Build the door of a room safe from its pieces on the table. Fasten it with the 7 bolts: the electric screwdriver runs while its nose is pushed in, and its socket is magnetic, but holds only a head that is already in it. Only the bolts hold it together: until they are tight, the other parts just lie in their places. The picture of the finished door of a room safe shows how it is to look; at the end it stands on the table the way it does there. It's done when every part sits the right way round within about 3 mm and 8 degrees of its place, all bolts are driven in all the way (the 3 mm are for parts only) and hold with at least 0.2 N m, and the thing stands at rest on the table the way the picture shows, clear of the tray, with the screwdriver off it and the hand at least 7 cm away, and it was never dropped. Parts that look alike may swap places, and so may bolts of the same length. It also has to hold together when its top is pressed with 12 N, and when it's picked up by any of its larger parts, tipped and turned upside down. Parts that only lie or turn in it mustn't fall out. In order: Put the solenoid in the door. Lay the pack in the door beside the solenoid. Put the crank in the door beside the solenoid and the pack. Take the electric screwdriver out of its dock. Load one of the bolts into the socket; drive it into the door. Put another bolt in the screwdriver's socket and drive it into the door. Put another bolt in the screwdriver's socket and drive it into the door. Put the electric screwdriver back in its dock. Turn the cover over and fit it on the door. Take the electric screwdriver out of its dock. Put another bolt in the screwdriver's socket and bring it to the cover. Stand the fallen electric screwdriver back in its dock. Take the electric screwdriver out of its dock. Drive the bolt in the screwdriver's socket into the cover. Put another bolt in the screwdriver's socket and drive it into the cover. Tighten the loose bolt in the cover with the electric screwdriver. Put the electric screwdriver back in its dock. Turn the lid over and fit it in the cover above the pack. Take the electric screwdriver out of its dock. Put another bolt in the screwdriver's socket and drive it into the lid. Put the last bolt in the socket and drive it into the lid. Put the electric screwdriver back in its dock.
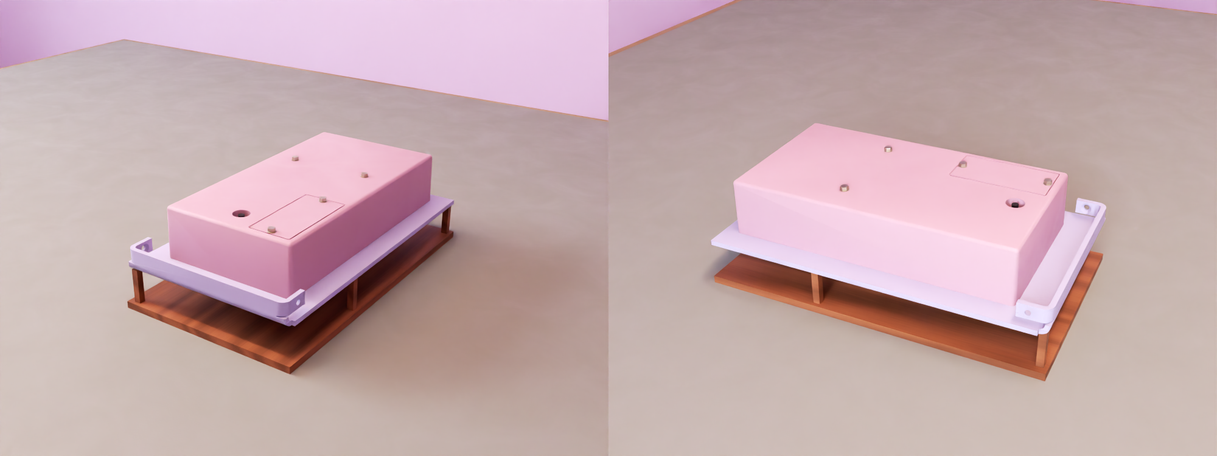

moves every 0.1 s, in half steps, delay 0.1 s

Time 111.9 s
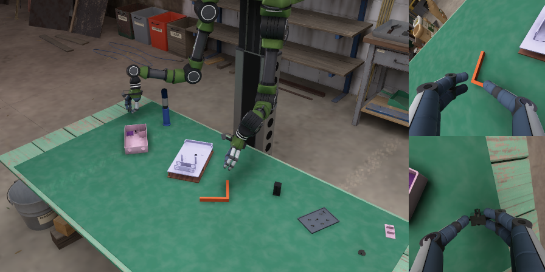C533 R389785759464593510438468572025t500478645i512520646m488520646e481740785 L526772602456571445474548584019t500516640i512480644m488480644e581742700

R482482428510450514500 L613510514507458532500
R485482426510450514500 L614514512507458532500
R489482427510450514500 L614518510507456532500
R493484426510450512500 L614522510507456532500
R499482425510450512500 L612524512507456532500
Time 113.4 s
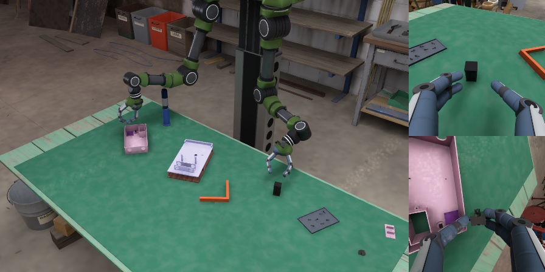C533 R390777715447582478420443481025t500478645i512520646m488520646e475737771 L584787607472558423407502536050t500534645i512467647m488467647e581743722

R532490433511450508500
R533490431511450508500
R532490433511448506500
R534490435511448506500
R536490437511448506500
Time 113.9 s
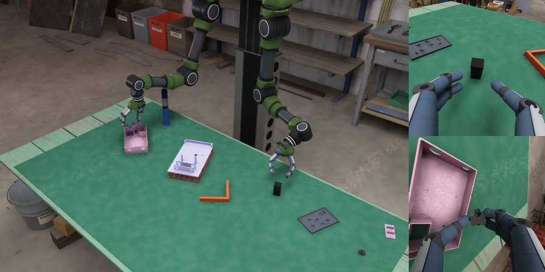C533 R396776701453582467435442451025t500478645i512520646m488520646e475735765 L585788608473558423406500533050t500534645i512467647m488467647e581743722

R538490436511450506500
R541492438511450506500
R545492441511450506500
R547492443511450506500
R549492444511450504500
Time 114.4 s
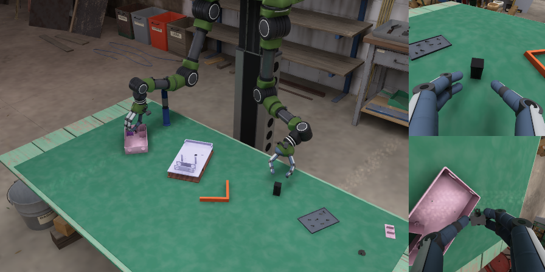C533 R404774688462583459458445428025t500478645i512520646m488520646e476734760 L585788608473558423406500533050t500534645i512467647m488467647e581743722

R550494446513448504500
R554494449513448504500
R557496453513450504500
R559496456513450504500
R563498456513450504500
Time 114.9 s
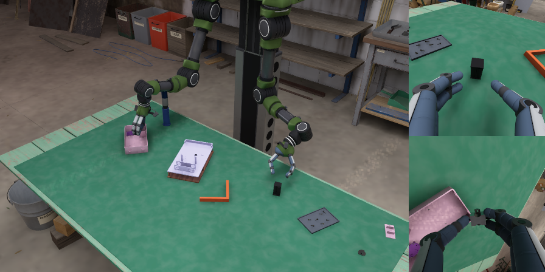C533 R415773677476586455490452413025t500478645i512520646m488520646e478732755 L585788608473558423406500533050t500534645i512467647m488467647e581743722

R564498459515450505500
R566498461515450505500
R569498464515450505500
R571500466515450505500
R570502470515450505500
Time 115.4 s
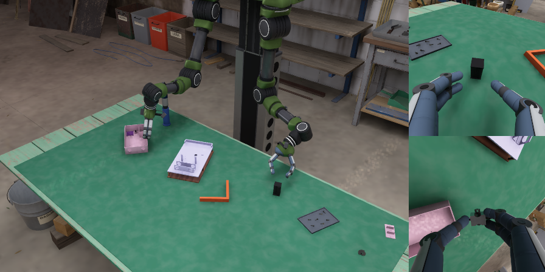C533 R427774669487590458519461410025t500478645i512520646m488520646e481731750 L585788608473558423406500533050t500534645i512467647m488467647e581743722

R570502474517450505500
R570502474518450503500
R572502474520452503500
R574502474519452505500
R574504474519452505500
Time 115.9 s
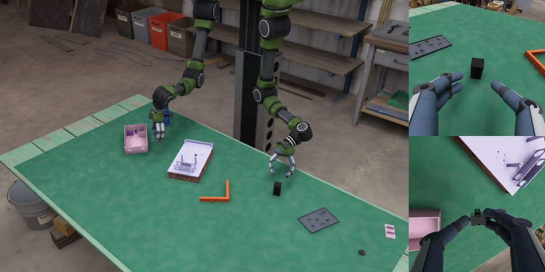C533 R441774664497594467550472418025t500478645i512520646m488520646e486730746 L585788608473558423406500533050t500534645i512467647m488467647e581743722

R574504474519452505500
R572506472519452505500
R574508474519452505500
R576510475521452506500
R576514475521452506500
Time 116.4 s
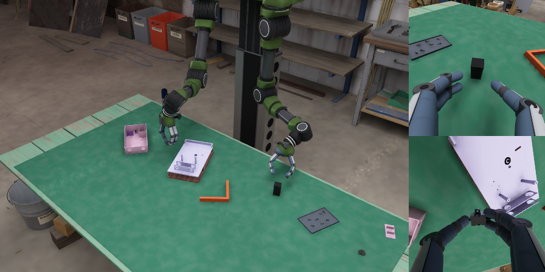C533 R456776658502598480575485435025t500478645i512520646m488520646e491728741 L585788607473558423406500533050t500534645i512467647m488467647e581743722

R572518474521454506500
R567524477521456506500
R556532482519460505500
R541540487515466507500
R526546492511474504500
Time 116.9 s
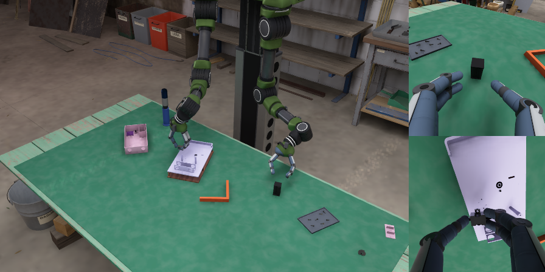C533 R469781654502600495591496459025t500478645i512520646m488520646e497725735 L585788607473558423406500533050t500534645i512467647m488467647e581743722

R513542498
R506530501
R502518502t500516494
hold
hold
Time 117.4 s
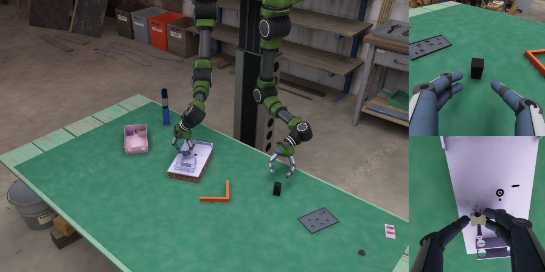C533 R471788653501600499595499468025t500478645i512520646m488520646e498724733 L585788608473558423406500533050t500534645i512467647m488467647e581743722

hold
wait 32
R500504502500498502500
R498510502
R500516502498496502500
R500518502
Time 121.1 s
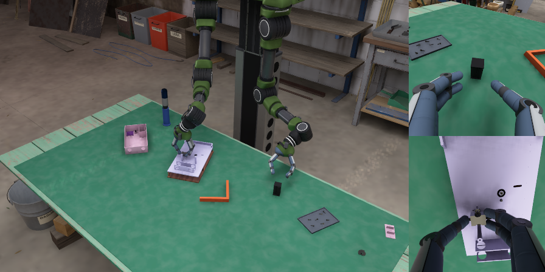C533 R471789653500600499595500468025t500478645i512520646m488520646e498724733 L585788607473558423406500533050t500534645i512467647m488467647e581743722

R500516502498498502500
R500514502
R500512502
R502510502
hold
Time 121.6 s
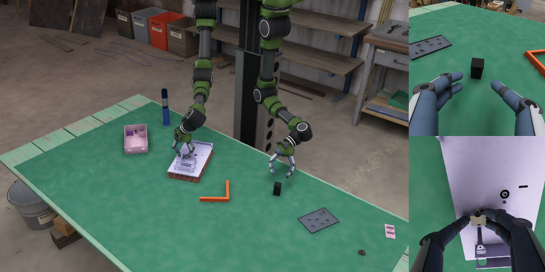C533 R471792653499600498595500469025t500478645i512520646m488520646e498724733 L585788607473558423406500533050t500534645i512467647m488467647e581743722

R501506504i500487496
hold
hold
hold
hold
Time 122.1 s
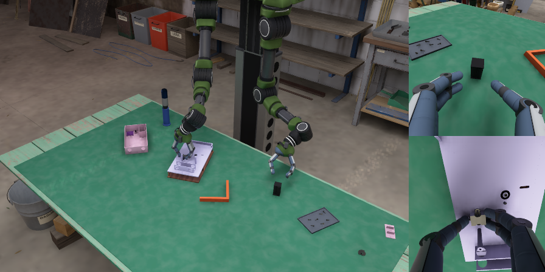C533 R471793653499600498595500469025t500478645i512520646m488521646e498724733 L585788608473558423406500533050t500534645i512467647m488467647e581743722

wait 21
Rt500512497i500490497m500490497
Rt500509498i500493498m500492498
Rt500504499i500496499m500496499
Rt500501500i500499500m500499500
Rt500499500i500501500m500501500
Rt500498500i500502500m500502500
hold
Rt500499500m500500499
Rt500497500i500503500m500502500
Rt500496500i500504500
hold
hold
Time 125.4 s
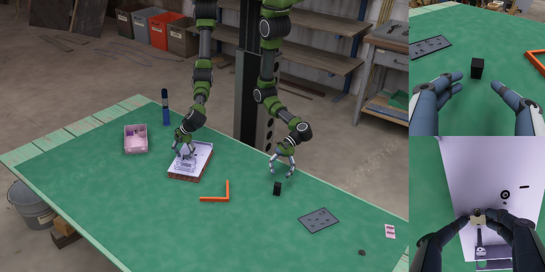C533 R471793653499600498595500469033t500474645i512524646m488524646e498724733 L585788607473558423406500533050t500534645i512467647m488467647e581743722

Rt500493500i500508500m500507500
Rt500491500i500509501m500509500
Rt500491500i500509501m500509500
Rt500494501i500507502m500507501
Rt500500501
Rt500504500i500500501m500498500
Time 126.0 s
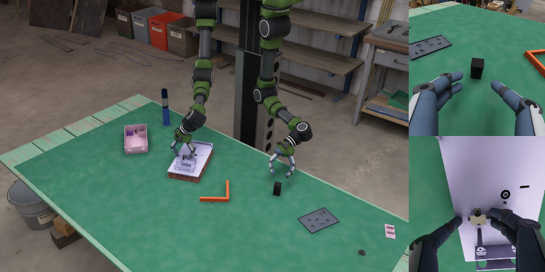C533 R471793653499600498595500469051t500464645i512531646m488533647e498724733 L585788608473558423406500533050t500534645i512467647m488467647e581743722

Rt500510498i500494499m500492499
Rt500515497i500489498m500487498
Ri500491498
Rt500494502i500505502m500504501
Rt500490502i500509502
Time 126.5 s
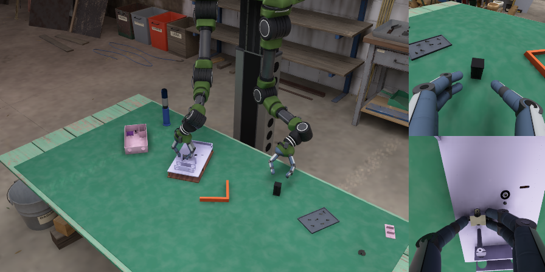C533 R471793653499600498595500469034t500474644i512525645m488525646e498724733 L585788607473558423406500533050t500534645i512467647m488467647e581743722

Rt500489502i500510502m500509501
Rt500492502i500509502m500507501
Rt500494501
Ri500506501m500501500
Ri500506501m500498500
R499494504t500499500
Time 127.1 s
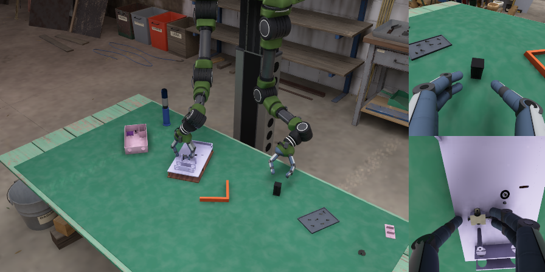C533 R471793653499600498595500469050t500465646i512531647m488533647e498724733 L585788608473558423406500533050t500534645i512467647m488467647e581743722

hold
Rt500502500
R500506502t500503500i500500499
Rt500503500i500496500
Ri500496500
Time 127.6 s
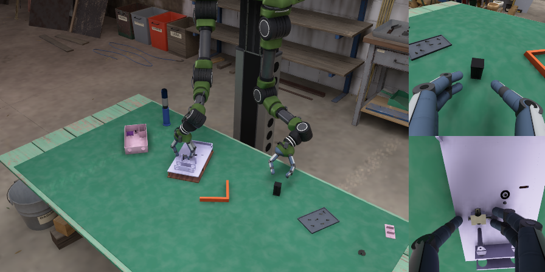C533 R471793653499600498595500469050t500466646i512535647m488531647e498724733 L585788608473558423406500533050t500534645i512467647m488467647e581743722

R500494502i500495500
R500504502t500502500
Rt500502499i500495499
Ri500498500
Ri500499500
hold
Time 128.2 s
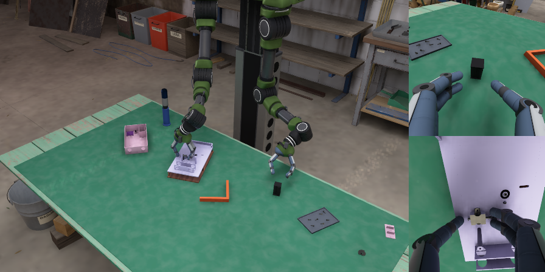C533 R471793653499600498595500469045t500469645i512530646m488530647e498724733 L585788608473558423406500533050t500534645i512467647m488467647e581743722

Rt500499500
hold
Rm500501500
Ri500500501
Ri500501501
hold
hold
hold
hold
hold
hold
Ri500502500
hold
Ri500502501
hold
Ri500502501
hold
hold
hold
hold
Ri500503501
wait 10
Ri500504501
hold
hold
hold
hold
hold
hold
Ri500504502
hold
hold
hold
hold
hold
hold
Ri500505501
hold
hold
hold
Ri500505500
hold
hold
hold
hold
Ri500504501
hold
Rm500499500
hold
hold
Ri500503501
hold
hold
hold
Ri500503502
hold
hold
hold
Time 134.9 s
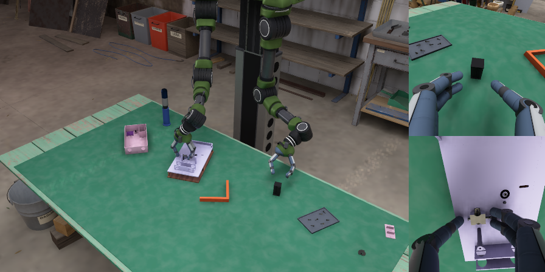C533 R471793653500600498595500469046t500468645i512531647m488531647e498724733 L585788608473558423406500533050t500534645i512467647m488467647e581743722

hold
hold
Ri500503501
hold
hold
hold
hold
Ri500503500
hold
hold
hold
hold
Rm500501500
hold
hold
hold
hold
Ri500502501
hold
hold
hold
hold
hold
hold
hold
hold
hold
hold
hold
Ri500502502
hold
hold
hold
hold
hold
Ri500502500
hold
hold
hold
Ri500502501
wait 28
Ri500502500
hold
hold
Ri500502501
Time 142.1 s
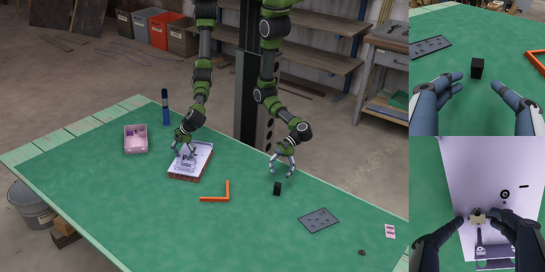C533 R471793653500600498595500469046t500468645i512531647m488531647e498724733 L585788608473558423406500533050t500534645i512467647m488467647e581743722

hold
Rm500499500
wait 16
Ri500501502
hold
hold
hold
hold
hold
Ri500502500
hold
hold
hold
hold
R499502504
R499494504
R501482506
R501462506
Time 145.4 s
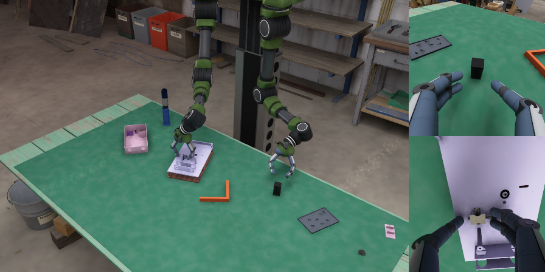C533 R471792653500600498595500469046t500468645i512532647m488531647e498724733 L585788607473558423406500533050t500534645i512467647m488467647e581743722

R503446505i500500499
R502436502i500499499
R500436502
R500442502
R500450500
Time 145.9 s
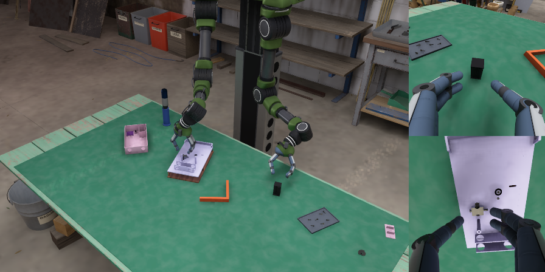C533 R471781653499600498595500469046t500468645i512531646m488531647e498725735 L585788608473558423406500533050t500534645i512467647m488467647e581743722

R500460502
R500470502
hold
hold
hold
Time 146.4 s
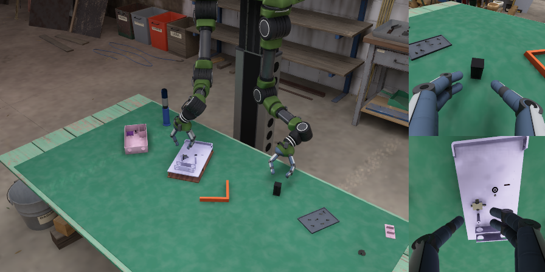C533 R471776653499600498595500469046t500468645i512531646m488531647e498725734 L585788607473558423406500533050t500534645i512467647m488467647e581743722

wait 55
L497504493
L494510479500502500500
L489522461500504500500
R500498502 L483532446498504500500
L482536440498504500500
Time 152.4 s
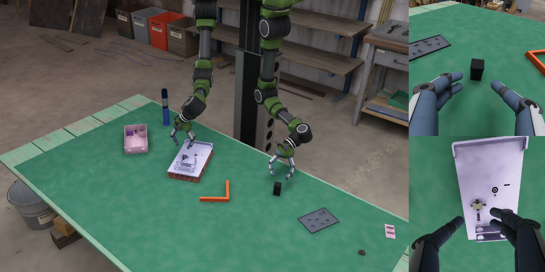C533 R471776653499600498595500469046t500468645i512531646m488531647e498725734 L584790604472558423406500534050t500534645i512467647m488467647e583744718

L479536446
L481530456500504500500
L485524469500502500500
R499498504 L489514480
hold
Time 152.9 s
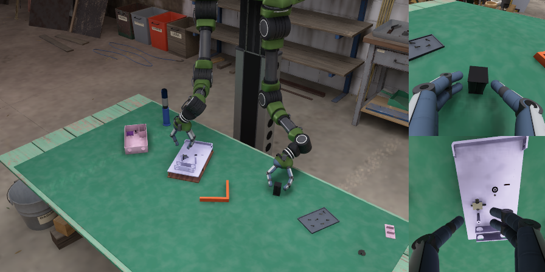C533 R471776653499600498595500469046t500468645i512531646m488531647e498725734 L581797594470557424407500536050t500534645i512467647m488467647e586743709

hold
Lt500499500i500501500m500501500
Lt500495500i500505500m500505500
hold
Lt500495500i500506500m500506500
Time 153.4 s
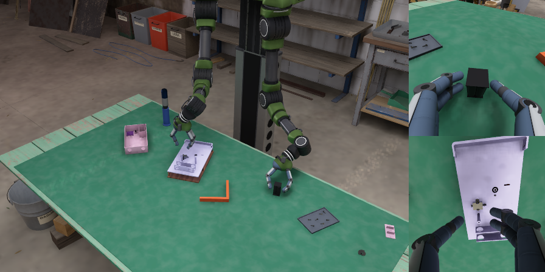C533 R471776653499600498595500469046t500468645i512531646m488531647e498725734 L580798593471557423407500536043t500530645i512470647m488470647e587743709

Lt500495500i500506500m500506500
Lt500495500i500506500m500506500
Lt500495500i500506500m500506500
Lt500495500i500506500m500506500
Lt500495500i500506500m500501500
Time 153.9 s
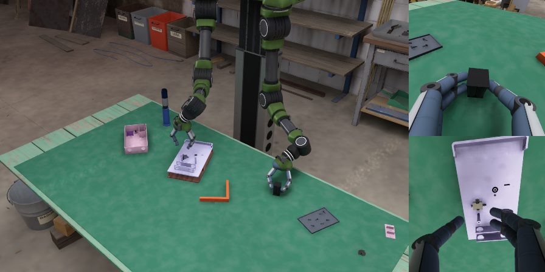C533 R471776653499600498595500469046t500468645i512531646m488531647e498725734 L580798593471557423407500536029t500524646i512478647m488478647e587743709

Lt500496499i500503499m500504499
Lt500491497i500507497m500508497
Lt500486494i500512495m500513495
Lt500486495
Lt500485495i500513496m500513496
hold
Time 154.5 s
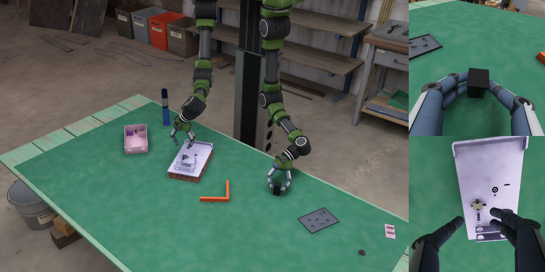C533 R471776653499600498595500469046t500468645i512531646m488531647e498725734 L580798593471557423407500536026t500522645i512479647m488479646e587743709

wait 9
L499496504504498499500
L493490505515494495500
L489484506528488491500
L485482505537482488500
L483482505541480487500
L483486505543478487500
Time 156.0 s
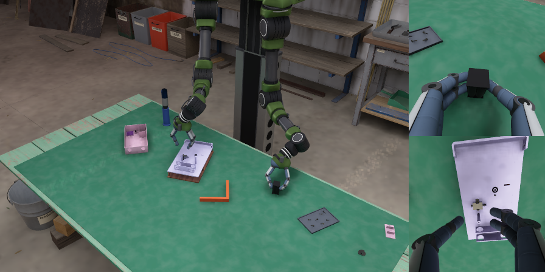C533 R471776653499600498595500469046t500468645i512531646m488531647e498725734 L578796594481573435404500527026t500522645i512479647m488479646e586743709

L483488505545478488500
L483490505546478490500
L483492505546480492500
L482494507546480494500
L482496507546480494500
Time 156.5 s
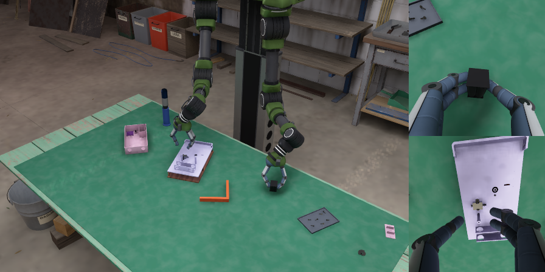C533 R471776653499600498595500469046t500468645i512531646m488531647e498725734 L575795595493590456401500515026t500522645i512479647m488479646e586743703

L483496505548480494500
L485498505547480496500
L485498503547478498500
L485500505547478500500
L485500503547478500500
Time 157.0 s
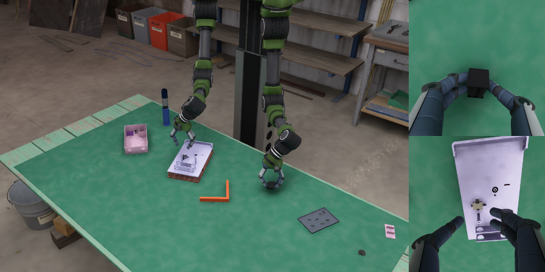C533 R471776653499600498595500469046t500468645i512531646m488531647e498725734 L572796596500599489400500499026t500522645i512479647m488479646e586740691

L485502503546480502500
L487504504546480502500
L487506504548480504500
L487506504546480506500
L489506506545480508500
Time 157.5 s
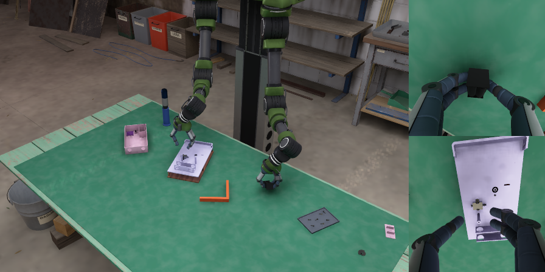C533 R471776653499600498595500469046t500468645i512531646m488531647e498725734 L570797597498598518401500486026t500522645i512479647m488479646e586735676

L489506506545478508500
L489508506545478510500
L491510506543480510500
L491510506539482511500
L493508505533484510500
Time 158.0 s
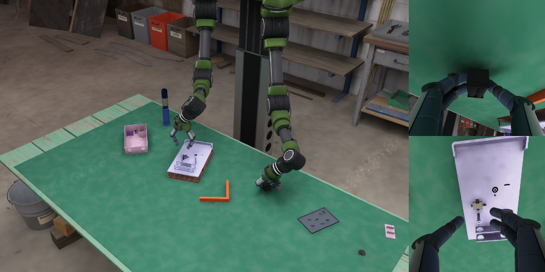C533 R471776653499600498595500469046t500468645i512531646m488531647e498725734 L568799599487588546404500473026t500522645i512479647m488479646e587727662

L493506505525488508500
L495506503
L497506504
hold
hold
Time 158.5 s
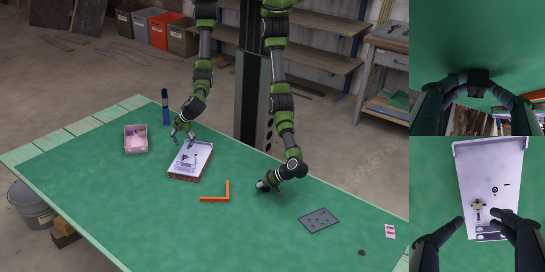C533 R471776653499600498595500469046t500468645i512531646m488531647e498725735 L566801599481582554405500468026t500522645i512479646m488479646e589722655

hold
hold
L500500502500500500500
hold
hold
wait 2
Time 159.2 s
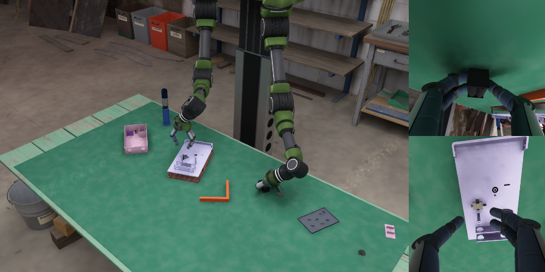C533 R471776653499600498595500469046t500468645i512531646m488531647e498725734 L566801599482582555405500468026t500522645i512479646m488479646e589722654

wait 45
Lt500490497i500509498m500509498
Lt500497499i500503499m500503499
Lt500501500i500499500m500499500
Lt500502500i500498500m500498500
Lt500503500i500496500m500496500
Lt500504500i500494501m500495500
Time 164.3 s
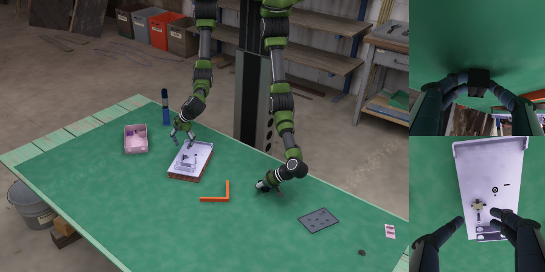C533 R471776653499600498595500469046t500468645i512531646m488531647e498725734 L566801599482582555405500468031t500526645i512478646m488477647e588722654

Lt500511500i500485501m500489500
Lt500508500i500484501m500491500
Li500484500
Li500487500
hold
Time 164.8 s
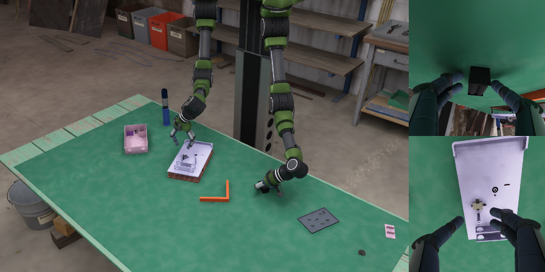C533 R471776653499600498595500469046t500468645i512531646m488531647e498725734 L566801599482582554405500468052t500534645i512465646m488467647e589722654

hold
L502494502i500496501
L503478496498502500500i500498501
L504462489492506499500i500500501
L504458489476522498500i500505500
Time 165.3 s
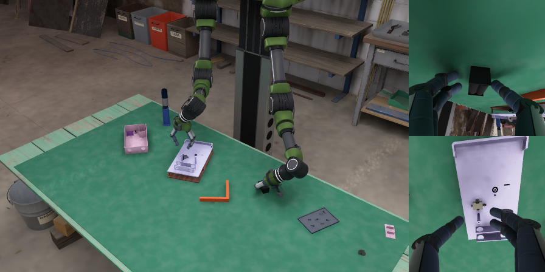C533 R471776653499600498595500469046t500468645i512531646m488531647e498725734 L567800598482582554405500468055t500535645i512459647m488466647e588722655

L501464494460538495500i500506500
L500472502448552493500i500505500
L499474504445558492500t500506500i500497500m500494500
L499474504445560492500t500510500i500492500m500490500
L497476504445562492500t500509500
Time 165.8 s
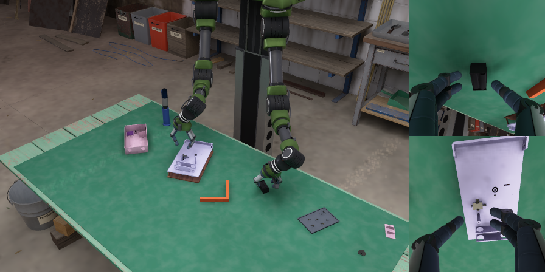C533 R471776653499600498595500469046t500468645i512531646m488531647e498725735 L567794596499596528400499500062t500540645i512461647m488461647e585731667

L499478504446564493500
L499480506446566493500
L499480504449568491500
L499480504451570491500
L499478504453570490500
